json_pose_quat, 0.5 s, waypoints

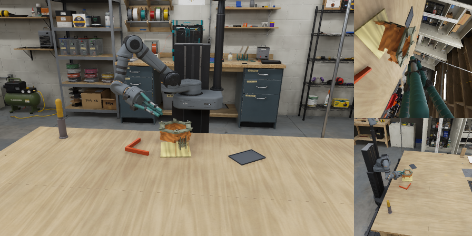R 445 -137 185, 48 82 -32, -66 58 48, 14. Base. Camera 1677 68 595, -94 -9 -33, -10 100 0
{"arm": {"position": [0.445, -0.137, 0.185], "rotation": [0.411, -0.202, 0.787, 0.413], "gripper": 0.014}, "base": [0.000, 0.000, 0.000]}

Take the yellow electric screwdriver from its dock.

{"arm": {"position": [0.439, -0.147, 0.198], "rotation": [0.321, -0.223, 0.861, 0.325]}, "base": [0.000, 0.001, 0.000]}
